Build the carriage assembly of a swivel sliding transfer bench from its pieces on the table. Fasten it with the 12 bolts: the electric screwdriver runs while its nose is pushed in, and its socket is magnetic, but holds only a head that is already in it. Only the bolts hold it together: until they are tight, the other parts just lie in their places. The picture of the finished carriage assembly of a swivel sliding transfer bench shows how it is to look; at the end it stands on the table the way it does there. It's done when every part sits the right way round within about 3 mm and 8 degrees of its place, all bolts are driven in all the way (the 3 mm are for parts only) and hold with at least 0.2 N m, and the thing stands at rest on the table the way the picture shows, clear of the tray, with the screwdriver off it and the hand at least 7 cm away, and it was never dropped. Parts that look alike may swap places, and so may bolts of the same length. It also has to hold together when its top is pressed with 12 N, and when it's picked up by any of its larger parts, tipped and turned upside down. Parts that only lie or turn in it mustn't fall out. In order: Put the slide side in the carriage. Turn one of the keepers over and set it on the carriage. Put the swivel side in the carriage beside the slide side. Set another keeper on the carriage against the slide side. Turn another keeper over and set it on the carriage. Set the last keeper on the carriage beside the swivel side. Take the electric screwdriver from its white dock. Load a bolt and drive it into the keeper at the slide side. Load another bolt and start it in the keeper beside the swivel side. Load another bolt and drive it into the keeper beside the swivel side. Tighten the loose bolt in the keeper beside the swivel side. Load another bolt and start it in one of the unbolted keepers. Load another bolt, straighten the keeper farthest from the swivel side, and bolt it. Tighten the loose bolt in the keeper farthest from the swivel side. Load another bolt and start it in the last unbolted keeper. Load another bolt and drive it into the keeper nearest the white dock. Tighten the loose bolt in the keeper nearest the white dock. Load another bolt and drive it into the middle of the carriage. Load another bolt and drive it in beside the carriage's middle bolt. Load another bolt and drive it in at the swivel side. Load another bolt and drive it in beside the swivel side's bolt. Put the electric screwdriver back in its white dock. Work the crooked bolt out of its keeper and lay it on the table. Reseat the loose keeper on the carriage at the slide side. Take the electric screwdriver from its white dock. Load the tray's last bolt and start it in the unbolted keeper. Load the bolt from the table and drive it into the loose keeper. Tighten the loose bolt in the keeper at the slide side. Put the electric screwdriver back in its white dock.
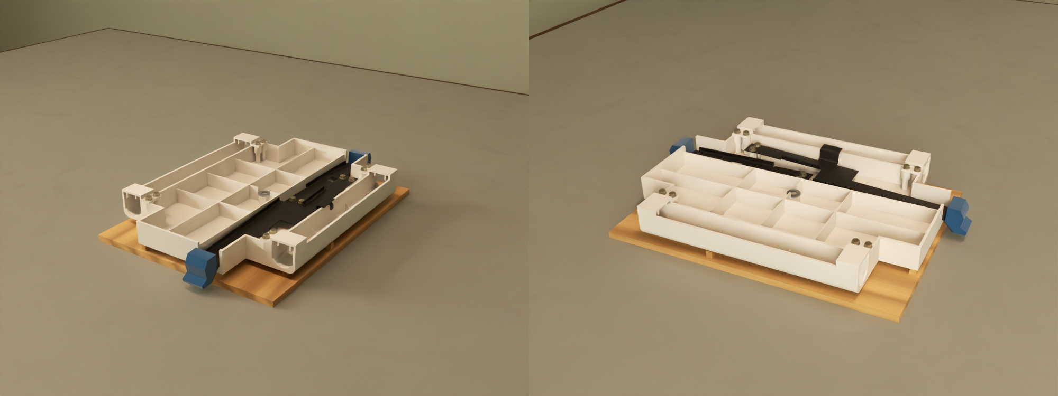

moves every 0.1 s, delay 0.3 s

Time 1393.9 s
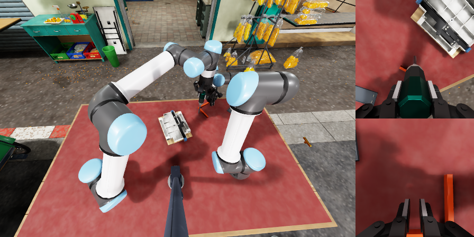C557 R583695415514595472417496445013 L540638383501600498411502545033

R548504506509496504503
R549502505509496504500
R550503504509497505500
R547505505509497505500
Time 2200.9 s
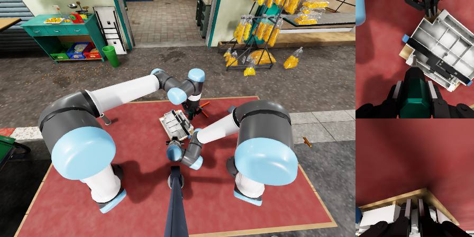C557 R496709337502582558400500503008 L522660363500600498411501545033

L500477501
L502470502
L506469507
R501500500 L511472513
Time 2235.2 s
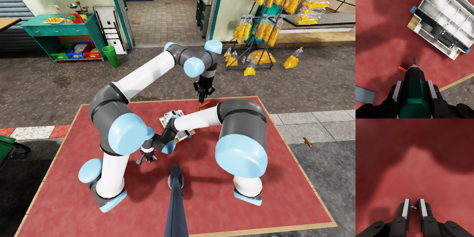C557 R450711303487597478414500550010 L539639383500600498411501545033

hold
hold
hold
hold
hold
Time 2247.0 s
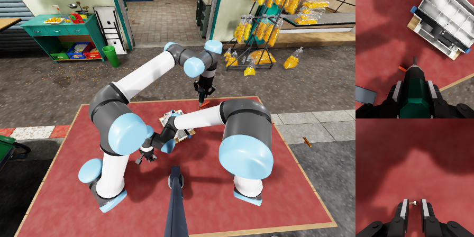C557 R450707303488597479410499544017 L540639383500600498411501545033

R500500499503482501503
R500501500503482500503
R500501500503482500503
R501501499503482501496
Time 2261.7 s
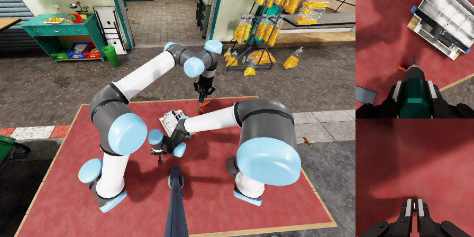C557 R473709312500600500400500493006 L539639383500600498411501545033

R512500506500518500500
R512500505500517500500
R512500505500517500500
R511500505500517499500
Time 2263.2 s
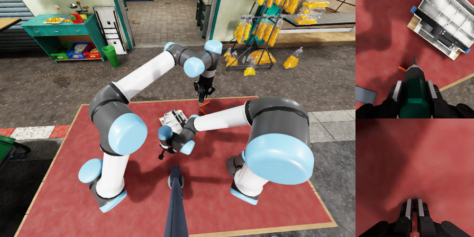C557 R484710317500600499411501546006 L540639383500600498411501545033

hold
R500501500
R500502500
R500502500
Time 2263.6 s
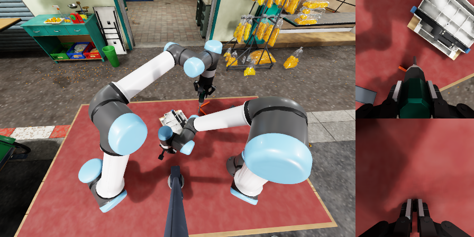C557 R484711317500600499411501546006 L539639383500600498411501545033

R500501501
R500501501
R500502500
hold
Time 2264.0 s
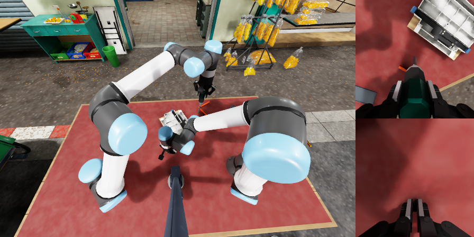C557 R484712317500600499411501546006 L539639383500600498411501545033

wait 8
R500501499500501500506
hold
hold
hold
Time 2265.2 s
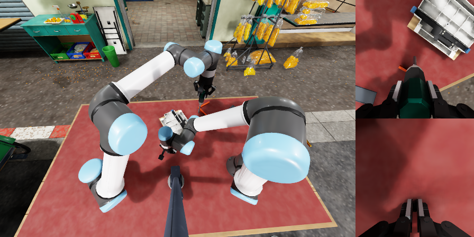C557 R484712317500600500411500546006 L539639383500600498411501545033

hold
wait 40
R500499500
R500493500
R500490500500497500500
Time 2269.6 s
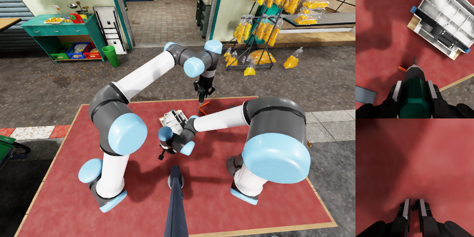C557 R484712317500600500412500547012 L539639383500600498411501545033

R499491500499491500500
R500495500499485500500
R500497500499482501500
R500499500499482501500
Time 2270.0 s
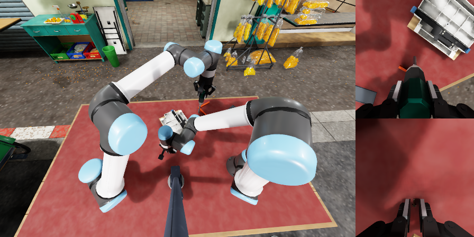C557 R484708317500600499408501538012 L539639383500600498411501545033

R500500500500482501500
R500501500500482501500
R500500499499481501500
R499500499499482501500
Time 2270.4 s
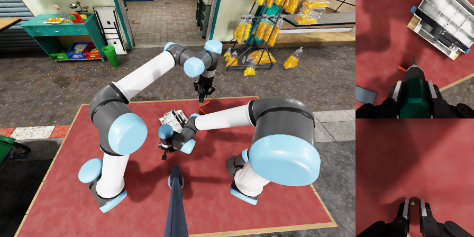C557 R484708317499600498401499511012 L540639383500600498411501545033

R499500500499482501500
R500501500499481501503
R501500499500481501500
R500500499500482501495
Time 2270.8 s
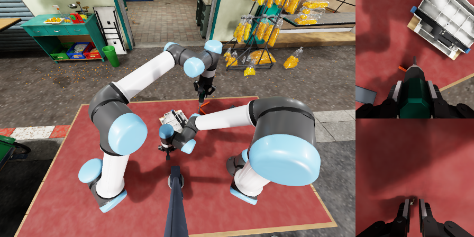C557 R483708317498600497401497487012 L539639383500600498411501545033

R500500500499482501500
R500500500499482501500
R500500500500482501500
R500500500500482501500
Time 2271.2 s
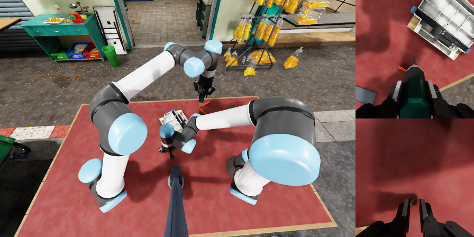C557 R484708317497600495410495456011 L540639383500600498411501545033

R499500500500481501500
R499500499500481501500
R500500499499481501500
R500500500499482502500
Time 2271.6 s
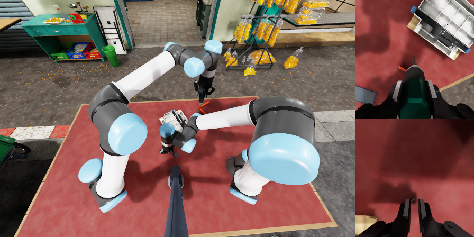C557 R483708317497600494427494432011 L539639383500600498411501545033

R500500500500482502500
R500500500500482502500
R500500500500482502500
R500500500500482501500
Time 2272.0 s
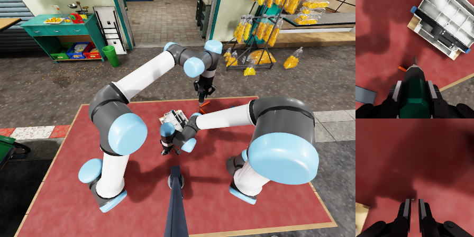C557 R483708316496600493446492416011 L539639383500600498411501545033

R500500499500482501500
R500501499500482502503
R499501500500482502500
R500500500500482502500
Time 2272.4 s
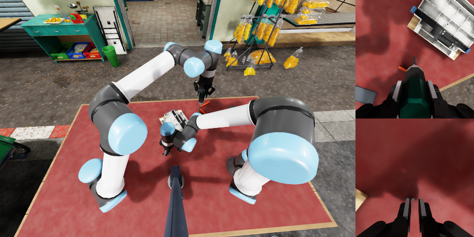C557 R483708316496600492475491404011 L540639383500600498411501545033

R500500499500482502496
R500500499500482502500
R500500500500482502500
R500499500500481502500
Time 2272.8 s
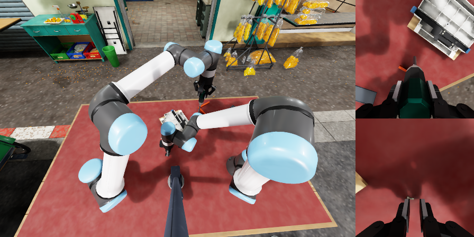C557 R483708316495599491499490400011 L539639383500600498411501545033

R500500499500481502500
R500500499500482502500
R500500500500482502500
R500500500500482503500
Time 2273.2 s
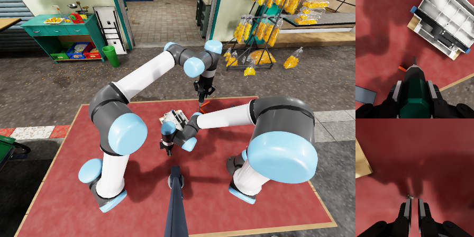C557 R483708316494599489528491404009 L539639383500600498411501545033

R500500500500482503500
R500500500500482503500
R500500500500482502500
R500500499501482502500
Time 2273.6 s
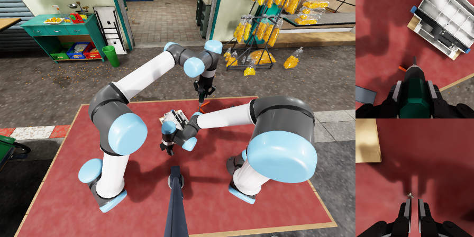C557 R483708316493599488553493416009 L539639383500600498411501545033

R499500499501482503500
R499500500500482503500
R500501500500481502500
R500500499500484502500
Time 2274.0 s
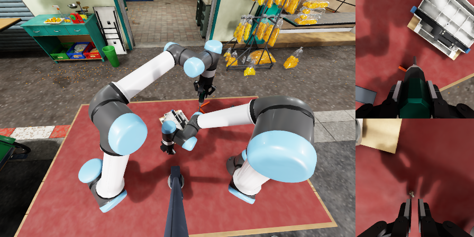C557 R483708316493599487577497436009 L539639383500600498411501545033

R500500499500487502500
R501500500500491502500
hold
hold
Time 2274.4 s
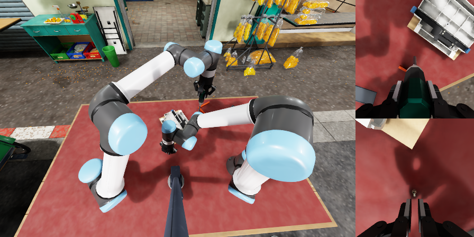C557 R483708315493599485589499454009 L539639383500600498411501545033

hold
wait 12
R500502500500501499500
R499505501500502499500
R499507501
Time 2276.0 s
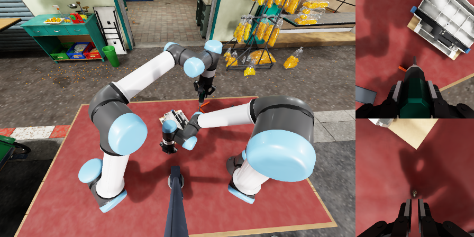C557 R483708315493599485590500457009 L539639383500600498411501545033

R500507500
R500506500
R500505500
R500505500
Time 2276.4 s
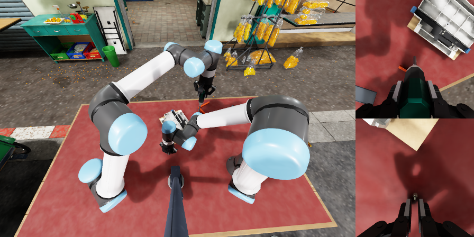C557 R483711316493599485590499456009 L540639383500600498411501545033

R501506500
hold
R501505499500500500497
hold
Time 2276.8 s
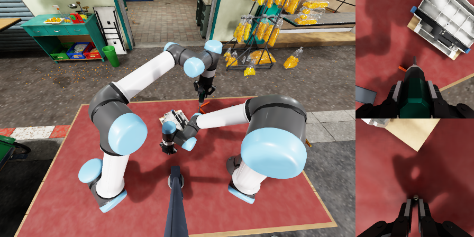C557 R483711316493599485590500455009 L539639383500600498411501545033

hold
R500504500500500500503
hold
hold
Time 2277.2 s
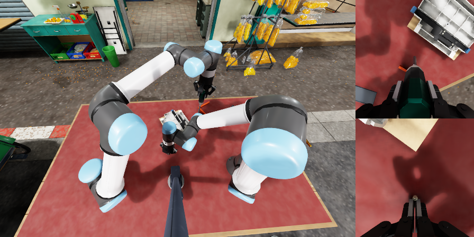C557 R483711315493599486590500455002 L539639383500600498411501545033

hold
hold
hold
hold
hold
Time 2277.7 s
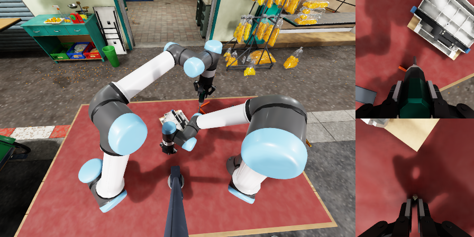C557 R483711316493599486590500455008 L539639383500600498411501545033

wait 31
R501502500
R501501500
R501500500
R502500500
hold
hold
hold
hold
hold
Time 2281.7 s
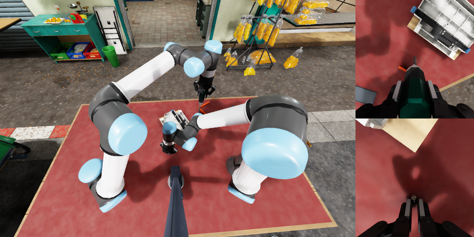C557 R483711316493599485590500455008 L539639383500600498411501545033

R500501501
R499502501
R499504501
R499505501
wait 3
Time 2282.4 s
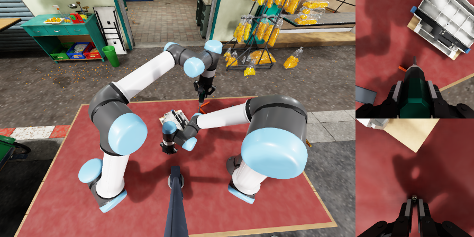C557 R483711316493599485590500455008 L539639383500600498411501545033

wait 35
R500506500500500500495
hold
hold
hold
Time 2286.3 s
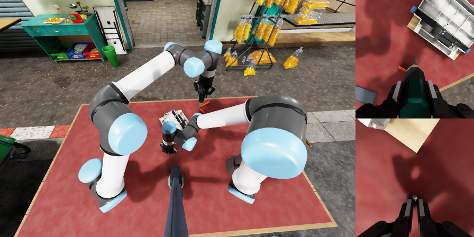C557 R483711316493599485589500455008 L539639384500600498411501545033

hold
hold
hold
hold
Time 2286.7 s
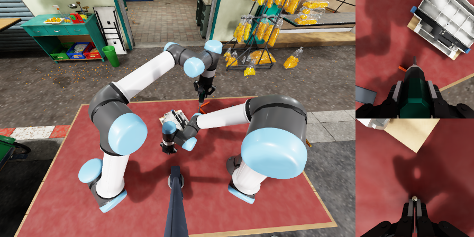C557 R483711316493599486589500455001 L539639383500600498411501545033

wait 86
R500503500
R500497500
R500488500
R500474500
R504466501499502499500
R513467502498506499500
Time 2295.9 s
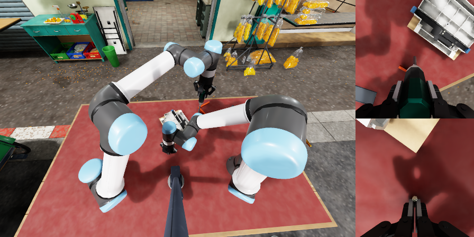C557 R483709316493599486589500455002 L539639383500600498411501545033

R521473504496511498500
R527484505494515497500
R531493505494517497500
R532498505494517497500
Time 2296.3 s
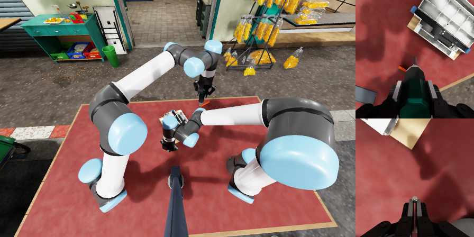C557 R487697316492598484586499450002 L540639383500600498411501545033

R532498505494517497500
R532498505493517497500
R532498506493517497500
R532499507494517496500
